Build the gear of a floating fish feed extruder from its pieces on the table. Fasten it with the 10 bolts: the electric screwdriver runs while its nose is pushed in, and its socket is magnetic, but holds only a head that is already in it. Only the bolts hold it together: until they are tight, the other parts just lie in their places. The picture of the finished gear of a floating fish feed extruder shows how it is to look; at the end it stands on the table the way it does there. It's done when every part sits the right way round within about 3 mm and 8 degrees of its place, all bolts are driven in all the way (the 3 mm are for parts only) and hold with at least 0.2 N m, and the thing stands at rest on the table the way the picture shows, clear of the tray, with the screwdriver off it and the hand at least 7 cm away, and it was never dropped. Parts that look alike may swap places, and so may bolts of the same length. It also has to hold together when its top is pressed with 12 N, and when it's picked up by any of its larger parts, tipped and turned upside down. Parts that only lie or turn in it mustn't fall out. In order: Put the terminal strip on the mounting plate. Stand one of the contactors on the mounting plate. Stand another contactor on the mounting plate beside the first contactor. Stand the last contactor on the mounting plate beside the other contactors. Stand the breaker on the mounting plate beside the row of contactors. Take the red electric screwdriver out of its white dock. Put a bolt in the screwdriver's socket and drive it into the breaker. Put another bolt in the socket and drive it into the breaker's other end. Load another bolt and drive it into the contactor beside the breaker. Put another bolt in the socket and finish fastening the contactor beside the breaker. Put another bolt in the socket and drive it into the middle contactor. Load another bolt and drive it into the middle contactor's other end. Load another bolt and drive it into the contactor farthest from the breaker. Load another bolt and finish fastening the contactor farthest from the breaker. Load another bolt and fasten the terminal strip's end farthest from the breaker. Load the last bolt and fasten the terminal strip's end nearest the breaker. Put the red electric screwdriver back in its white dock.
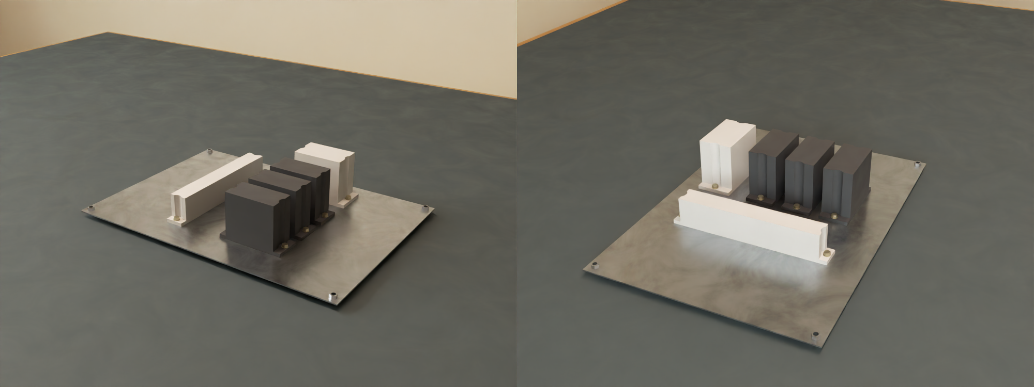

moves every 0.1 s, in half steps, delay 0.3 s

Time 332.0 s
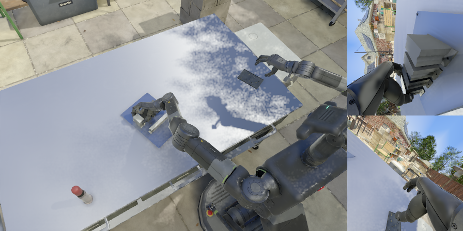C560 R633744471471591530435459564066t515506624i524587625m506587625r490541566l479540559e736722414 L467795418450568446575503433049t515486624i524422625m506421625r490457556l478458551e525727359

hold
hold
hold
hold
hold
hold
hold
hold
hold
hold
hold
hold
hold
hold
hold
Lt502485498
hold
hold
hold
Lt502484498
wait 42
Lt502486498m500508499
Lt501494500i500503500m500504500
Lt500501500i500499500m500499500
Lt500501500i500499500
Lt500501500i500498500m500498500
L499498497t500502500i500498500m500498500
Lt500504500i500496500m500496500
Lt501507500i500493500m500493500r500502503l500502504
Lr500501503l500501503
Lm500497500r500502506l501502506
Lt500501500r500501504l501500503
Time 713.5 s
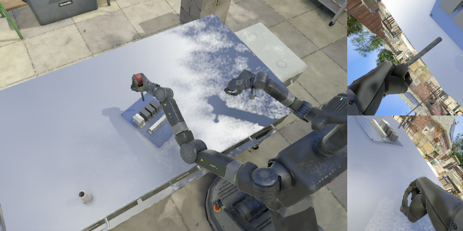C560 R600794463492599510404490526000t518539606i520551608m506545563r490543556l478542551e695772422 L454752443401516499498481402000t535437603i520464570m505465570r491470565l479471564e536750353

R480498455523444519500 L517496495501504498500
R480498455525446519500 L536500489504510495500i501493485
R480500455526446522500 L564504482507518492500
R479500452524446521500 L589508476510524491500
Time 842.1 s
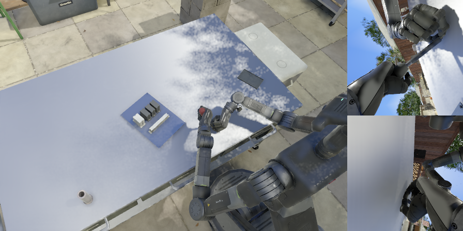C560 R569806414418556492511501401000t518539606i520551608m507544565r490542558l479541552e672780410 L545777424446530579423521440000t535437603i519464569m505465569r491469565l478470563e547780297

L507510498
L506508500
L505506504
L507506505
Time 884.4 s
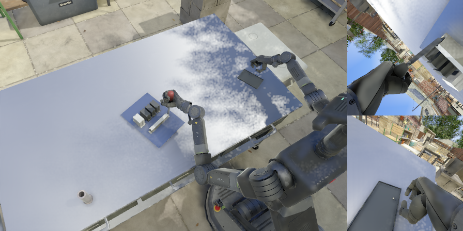C560 R648798517474596493431486571005t518532607i518562608m507543574r490540566l479539559e704759431 L493767430400505499500480402000t535437603i520464569m506465569r491469565l478470562e554780336

L506502500
L506502494
L503502491
L497502490i501493487
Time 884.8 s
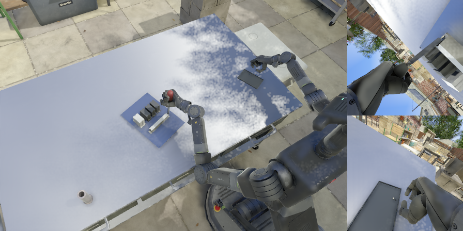C560 R648798517474596493431486571005t518532607i518562608m507543574r490540566l479539559e704759431 L493767431400506499500479402000t535437603i520464569m506465569r491469565l478470562e554780337

L494502494m500489489
L491504497
L491502501
L495502502
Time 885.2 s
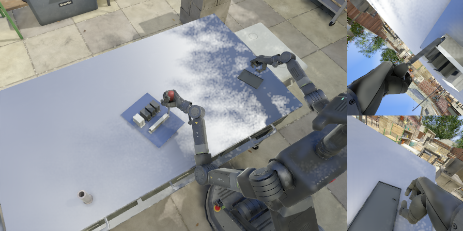C560 R648798517474596493431486571005t518532607i518562608m507543574r490540566l479539559e704759431 L494767431400505499500480402000t535437603i520464569m506465569r491469565l478470562e554780336

L499502502
L503502497
L504504495
L502504494
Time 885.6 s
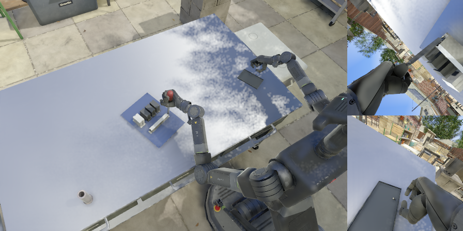C560 R648798517474596493431486571005t518532607i518562608m507543574r490540566l479539559e704759431 L493767431400506499500480402000t535437603i520464569m506465569r491469565l478470562e554780337

hold
Lm499489490
hold
hold
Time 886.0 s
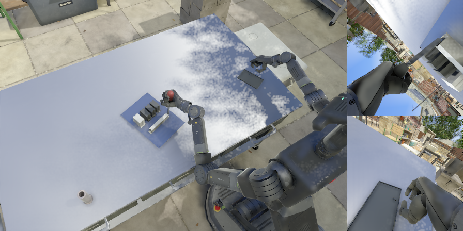C560 R648798517474596493431486571005t518532607i518562608m507543574r490540566l479539559e704759431 L493767431400505499500480402000t535437603i520464569m506465569r491469565l478470562e554780336

hold
L501502496
L501500496m500489490
L501498498
L501496498
L501494498
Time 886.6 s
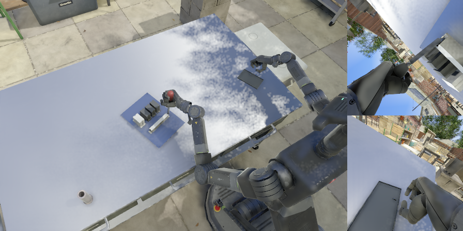C560 R648798517474596493431486571005t518532607i518562608m507543574r490540566l479539559e704759431 L493767431400505499500480402000t535437603i520464569m505465569r491469565l478470562e554780336

L501492498
L501490498
L501488498
L501488498
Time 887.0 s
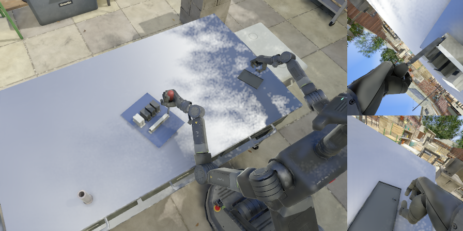C560 R648798517474596493431486571005t518532607i518562608m507543574r490540566l479539559e704759431 L493767431400505498501480402000t535437603i520464569m505465569r491469565l478470562e554780336

L501490498
L501492498
hold
hold
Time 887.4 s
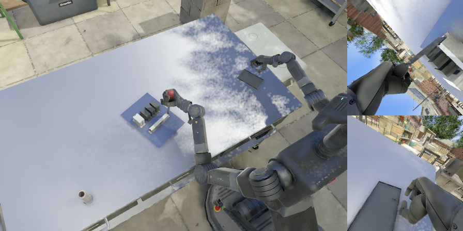C560 R648798517474596493431486571005t518532607i518562608m507543574r490540566l479539559e704759431 L493765431400504499501479402000t535437603i520464569m505465569r491469565l478470562e554780337

hold
hold
hold
hold
Lr498490490
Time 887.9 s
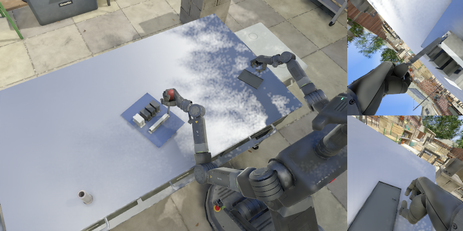C560 R648798517474596493431486571005t518532607i518562608m507543574r490540566l479539559e704759431 L493765431400504499501480402000t535437603i520464569m505465569r491469565l478470562e554779337

hold
hold
hold
hold
hold
hold
Lr499489491
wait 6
Lr499490490
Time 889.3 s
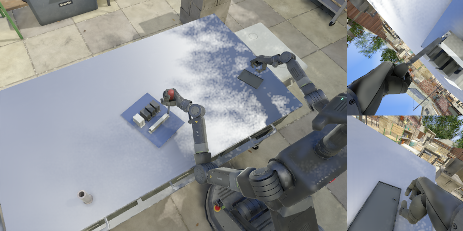C560 R648798517474596493431486571005t518532607i518562608m507543574r490540566l479539559e704759431 L493765431400504499501480402000t535437603i520464569m505465569r491469565l478470562e554779337

hold
hold
hold
hold
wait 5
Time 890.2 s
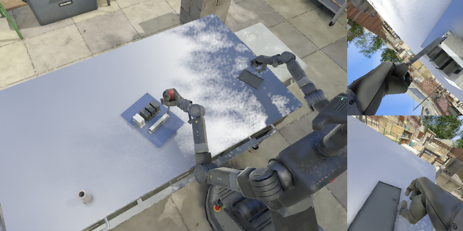C560 R648798517474596493431486571005t518532607i518562608m507543574r490540566l479539559e704759431 L493765431400504499501480402000t535437603i520464569m505465569r491469565l478470562e554779337

Lm500489490
hold
hold
hold
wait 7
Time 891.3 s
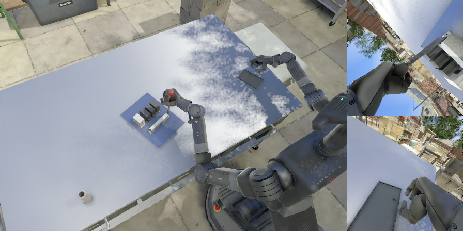C560 R648798517474596493431486571005t518532607i518562608m507543574r490540566l479539559e704759431 L493765431400504499501480402000t535437603i520464569m506465569r491469565l478470562e554779337

hold
hold
Ll499489485
hold
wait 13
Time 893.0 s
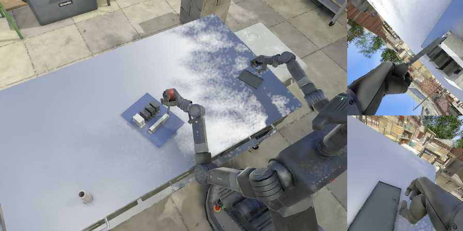C560 R648798517474596493431486571005t518532607i518562608m507543574r490540566l479539559e704759431 L493765431400504499501480402000t535437603i520464569m506465569r491469565l478470562e554779337

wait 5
Ll500489484
hold
hold
hold
hold
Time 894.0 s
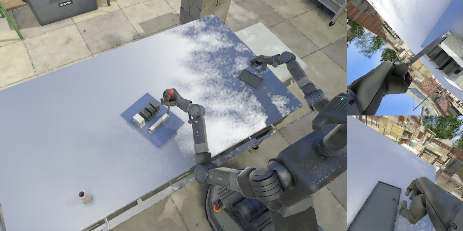C560 R648798517474596493431486571005t518532607i518562608m507543574r490540566l479539559e704759431 L493765431400504499501480402000t535437603i520464569m506465569r491469565l478470562e554779337

hold
hold
Lr499489491
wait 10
Ll499489485
hold
hold
hold
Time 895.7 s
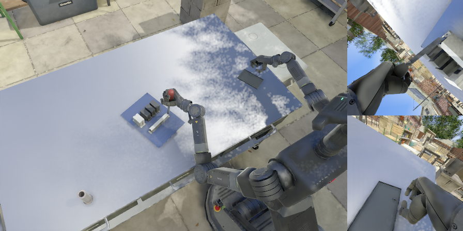C560 R648798517474596493431486571005t518532607i518562608m507543574r490540566l479539559e704759431 L493765431400504499501480402000t535437603i520464569m506465569r491469565l478470562e554779337

Ll500489485
Lr498490490
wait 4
Lm499488491
hold
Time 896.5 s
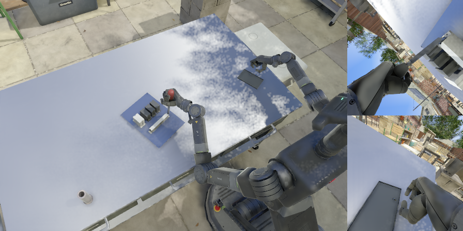C560 R648798517474596493431486571005t518532607i518562608m507543574r490540566l479539559e704759431 L493765431400504499501480402000t535437603i520464569m506465569r491469565l478470562e554779337

Lr499490490
hold
Lm500489490
hold
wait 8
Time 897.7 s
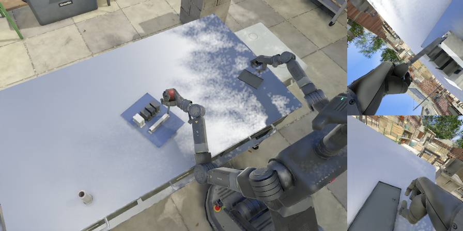C560 R648798517474596493431486571005t518532607i518562608m507543574r490540566l479539559e704759431 L493765431400504499501480402000t535437603i520464569m505465569r491469565l478470562e554779337

Ll499489485
hold
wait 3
Lr499489491
hold
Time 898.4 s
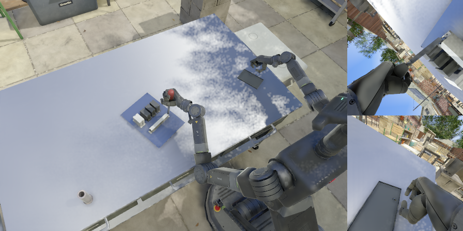C560 R648798517474596493431486571005t518532607i518562608m507543574r490540566l479539559e704759431 L493765431400504499501480402000t535437603i520464569m505465569r491469565l478470562e554779337

Lm500489489
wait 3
Lr499490490
hold
hold
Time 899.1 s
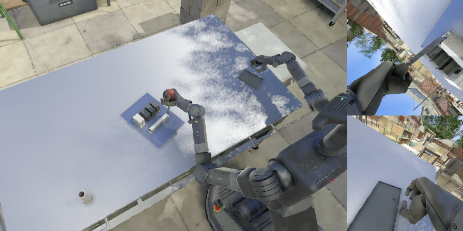C560 R648798517474596493431486571005t518532607i518562608m507543574r490540566l479539559e704759431 L493765431400504499501480402000t535437603i520464569m506465569r491469565l478470562e554779337

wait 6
Ll500489484
hold
hold
Lm499489490
hold
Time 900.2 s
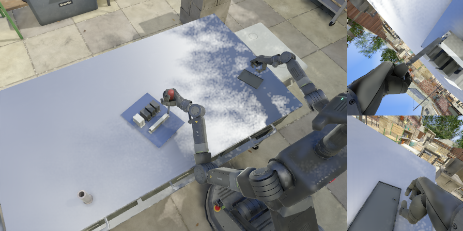C560 R648798517474596493431486571005t518532607i518562608m507543574r490540566l479539559e704759431 L493765431400504499501480402000t535437603i520464569m506465569r491469565l479470562e554779337

hold
hold
hold
Ll500489485
Lm500489490
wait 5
Ll499489485
hold
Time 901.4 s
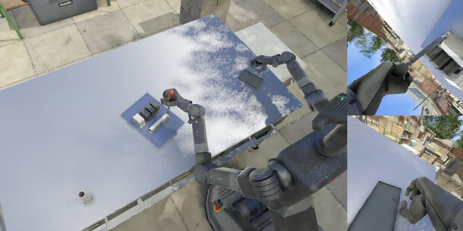C560 R648798517474596493431486571005t518532607i518562608m507543574r490540566l479539559e704759431 L493765431400504499501480402000t535437603i520464569m505465569r491469565l479470562e554779337

hold
hold
hold
hold
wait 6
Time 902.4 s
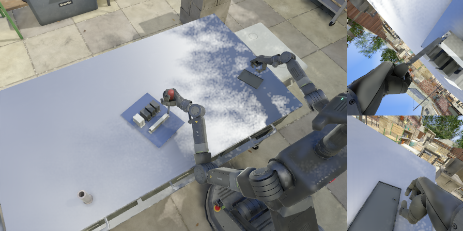C560 R648798517474596493431486571005t518532607i518562608m507543574r490540566l479539559e704759431 L493765431400504499501480402000t535437603i520464569m505465569r491469565l478470562e554779337

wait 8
Ll500489485
hold
hold
hold
hold
hold
hold
hold
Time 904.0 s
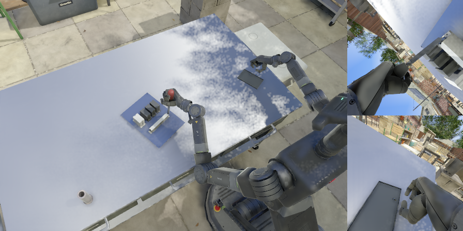C560 R648798517474596493431486571005t518532607i518562608m507543574r490540566l479539559e704759431 L493765431400504499501480402000t535437603i520464569m505465569r491469565l479470562e554779337

hold
Lm500488491
hold
hold
hold
Lm500489490r498489491l499489485
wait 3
L499500496
hold
L498502495r499490490
L499500496
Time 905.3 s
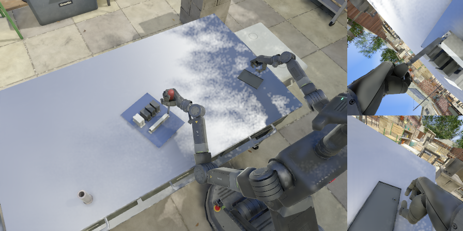C560 R648798517474596493431486571005t518532607i518562608m507543574r490540566l479539559e704759431 L493765431400504499501480402000t535437603i520464569m506465569r491469565l478470562e554779337

L499500496
L499500496
hold
hold
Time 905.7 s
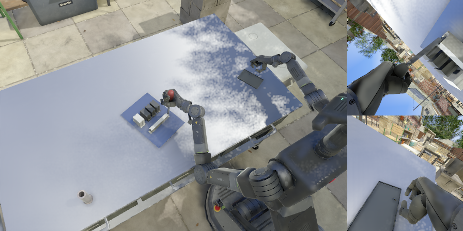C560 R648798517474596493431486571005t518532607i518562608m507543574r490540566l479539559e704759431 L493766431400504499501480402000t535437603i520464569m506465569r491469565l478470562e554780336

hold
L501498498
hold
hold
Lm499489489
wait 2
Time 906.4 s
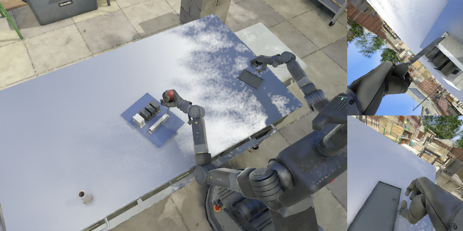C560 R648798517474596493431486571005t518532607i518562608m507543574r490540566l479539559e704759431 L493766430400504499501480402000t535437603i520464569m506465569r491469565l478470562e554780336

hold
hold
hold
Lm500489490
hold
hold
hold
hold
Lr499489490
Ll500489484
hold
hold
hold
hold
hold
hold
hold
hold
hold
Ll500489485
hold
hold
hold
hold
hold
hold
Ll499489485
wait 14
L501498498
hold
L501500498
hold
hold
hold
L499500497
hold
L501502498
hold
hold
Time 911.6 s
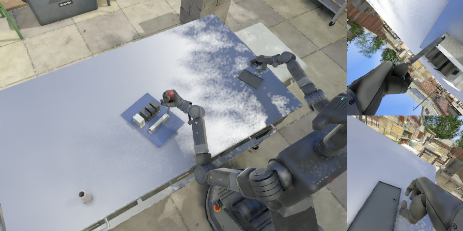C560 R648798517474596493431486571005t518532607i518562608m507543574r490540566l479539559e704759431 L493766431400504499500480402000t535437603i520464569m505465569r491469565l478470562e554780336

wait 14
Lr499490490
hold
hold
hold
Ll500489484
hold
hold
hold
hold
hold
hold
hold
hold
hold
Ll500489485
hold
Lm500488491r499489491
hold
hold
hold
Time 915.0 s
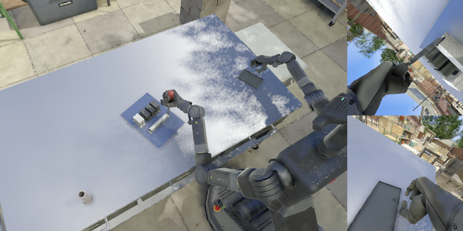C560 R648798517474596493431486571005t518532607i518562608m507543574r490540566l479539559e704759431 L493766431400505499500479402000t535437603i520464569m505465569r491469565l479470562e554780336

Lm500489490
hold
Ll499489485
hold
hold
Lr498490490
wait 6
L499500497r499490490
hold
L499498496m499489489
hold
hold
hold
Lm500489490
hold
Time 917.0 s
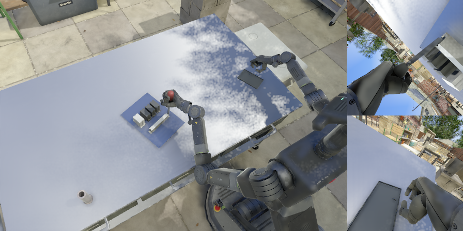C560 R648798517474596493431486571005t518532607i518562608m507543574r490540566l479539559e704759431 L493767431400505499500480402000t535437603i520464569m505465569r491469565l478470562e554780336

hold
hold
hold
Lr499489490
Ll500489484
L499500497
hold
hold
hold
L501502498
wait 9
Ll499489485
hold
hold
hold
hold
hold
hold
Ll500489485
hold
hold
hold
Lr499489491
hold
hold
hold
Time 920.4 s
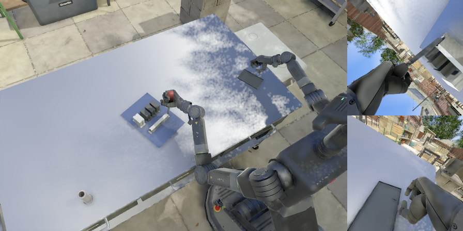C560 R648798517474596493431486571005t518532607i518562608m507543574r490540566l479539559e704759431 L493767431400505498501480402000t535437603i520464569m505465569r491469565l478470562e554780336

hold
hold
hold
hold
Lr499490490
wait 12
Lm500489490
hold
hold
hold
hold
hold
L499498497
hold
L499496497
L501494496l499489485
hold
hold
L499494497
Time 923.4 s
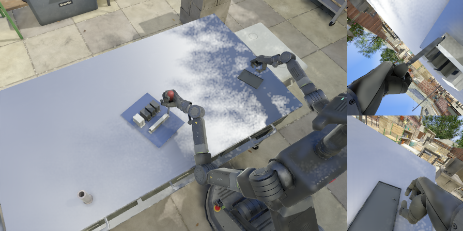C560 R648798517474596493431486571005t518532607i518562608m507543574r490540566l479539559e704759431 L493767431400505498500479402000t535437603i520464569m506465569r491469565l478470562e554780336

hold
hold
hold
hold
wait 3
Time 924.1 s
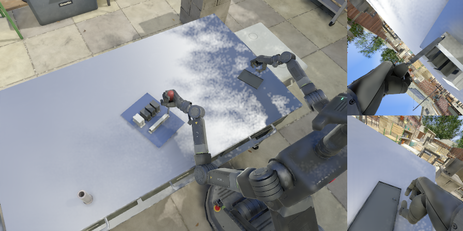C560 R648798517474596493431486571005t518532607i518562608m507543574r490540566l479539559e704759431 L493766430400504499501480402000t535437603i520464569m506465569r491469565l478470562e554780336

hold
Ll500489485
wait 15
Ll499489485
hold
hold
hold
hold
hold
hold
hold
hold
hold
hold
hold
Lr498490490
Lm499488491
hold
Ll500489485
hold
Lm500489490
hold
hold
Lr499489491
hold
hold
hold
hold
L501498498r499490490
hold
L501500498
hold
hold
hold
L499498497
hold
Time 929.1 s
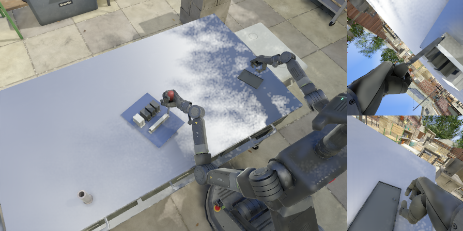C560 R648798517474596493431486571005t518532607i518562608m507543574r490540566l479539559e704759431 L493767430400504499501480402000t535437603i520464569m505465569r491469565l478470562e554780336

hold
Lm500489489
hold
hold
hold
hold
hold
Lm500489490
hold
hold
hold
Ll499489485
hold
hold
hold
hold
hold
hold
hold
hold
hold
hold
hold
hold
Lm499489490
hold
hold
Ll500489484
hold
hold
hold
hold
hold
Lm500489490
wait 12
L501498498l499489485
hold
L501500496
hold
hold
hold
L501498498
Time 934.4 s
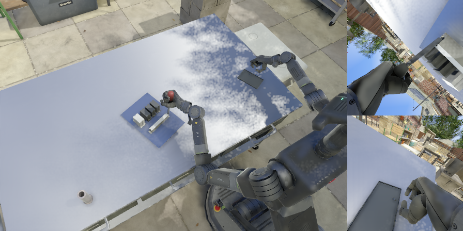C560 R648798517474596493431486571005t518532607i518562608m507543574r490540566l479539559e704759431 L493767430400504499500479402000t535437603i520464569m505465569r491469565l478470562e554780336

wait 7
L499500497
L499506497
L497510497
L499510497
L497512497
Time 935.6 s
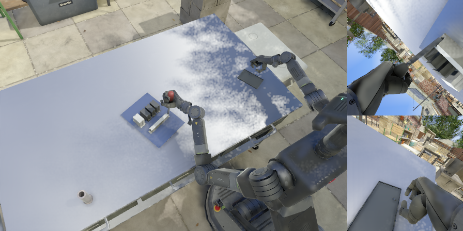C560 R648798517474596493431486571005t518532607i518562608m507543574r490540566l479539559e704759431 L493768430400504499501479402000t535437603i520464569m505465569r491469565l478470562e554780336

hold
Ll500489484
L497508497
L497510497
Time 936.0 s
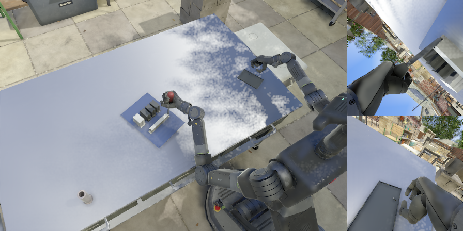C560 R648798517474596493431486571005t518532607i518562608m507543574r490540566l479539559e704759431 L493769430400505499500480402000t535437603i520464569m505465569r491469565l478470562e555780335

hold
hold
hold
hold
